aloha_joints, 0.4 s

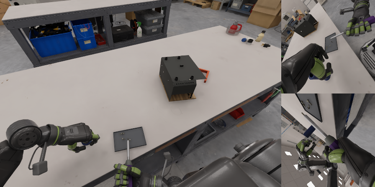R joints -2 48 -74 122 -106 -25 -64, 244 -3 96, 45 70 56, 38 42 -83, 0, tips 34 64 103, 20 39 67, 6 37 67, -9 32 64, -23 34 64. L joints 36 35 -45 115 72 -77 -29, 372 57 88, 0 -4 -100, -8 100 -4, 6, tips 18 -32 106, 18 -62 108, 6 -43 74, -10 -40 66, -21 -39 60. Torso joints 397. Base. Head -26 46. Camera 93 -35 607, 62 -31 -72, -44 -90 0
[0.622, 0.609, -0.784, 2.008, 1.259, -1.341, -0.504, 0.06, 0.018, -0.032, 0.106, 0.018, -0.062, 0.108, 0.006, -0.043, 0.074, -0.010, -0.040, 0.066, -0.021, -0.039, 0.060, -0.041, 0.841, -1.287, 2.129, -1.855, -0.438, -1.120, 0.00, 0.034, 0.064, 0.103, 0.020, 0.039, 0.067, 0.006, 0.037, 0.067, -0.009, 0.032, 0.064, -0.023, 0.034, 0.064, 0.397, 0.000, 0.000, 0.000, -0.458, 0.802]

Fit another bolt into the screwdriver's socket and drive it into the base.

[0.620, 0.639, -0.763, 2.021, 1.276, -1.343, -0.503, 0.06, 0.018, -0.033, 0.106, 0.018, -0.062, 0.107, 0.006, -0.043, 0.074, -0.010, -0.041, 0.065, -0.021, -0.039, 0.060, 0.016, 0.797, -1.214, 2.180, -1.755, -0.559, -0.993, 0.00, 0.034, 0.065, 0.102, 0.020, 0.047, 0.058, 0.005, 0.045, 0.057, -0.010, 0.042, 0.051, -0.023, 0.041, 0.044, 0.397, 0.000, 0.000, 0.000, -0.456, 0.802]
